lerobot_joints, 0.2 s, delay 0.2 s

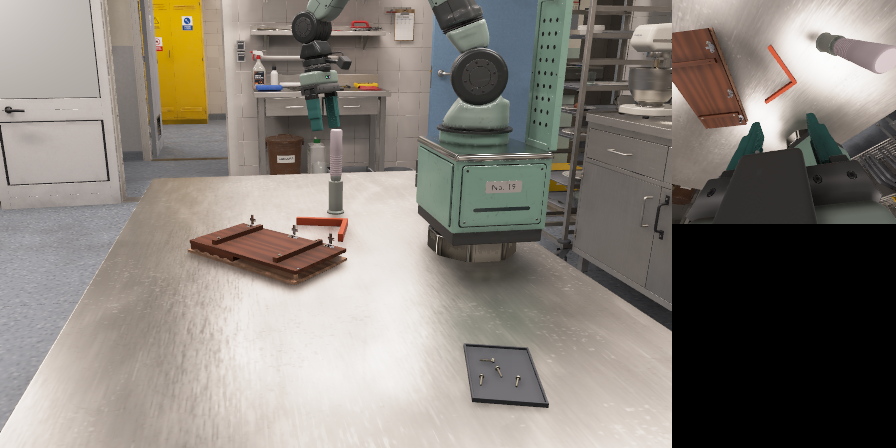R joints 19 20 -15 122 9 49 2, 305 -205 260, -13 12 -98, -67 -74 0, 62. Camera 513 1210 443, -16 -94 -29, -99 16 0
{"j1.pos": 18.5, "j2.pos": 20.4, "j3.pos": -14.8, "j4.pos": 121.9, "j5.pos": 9.3, "j6.pos": 48.6, "j7.pos": 2.2, "grip.pos": 66}

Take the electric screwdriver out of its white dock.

{"j1.pos": 28.9, "j2.pos": 20.7, "j3.pos": -17.6, "j4.pos": 119.5, "j5.pos": 8.3, "j6.pos": 44.3, "j7.pos": -11.8, "grip.pos": 66}
